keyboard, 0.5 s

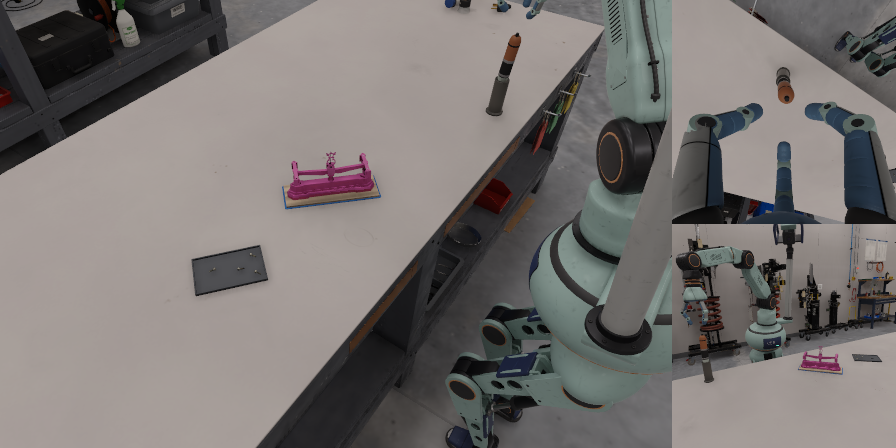R 449 534 1234, 0 100 0, -61 0 -79, 56, tips 0 -36 146, 31 18 146, -31 18 146. Base. Camera 836, 0 73 69, 100 1 0

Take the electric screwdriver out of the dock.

> a1 f23 s3
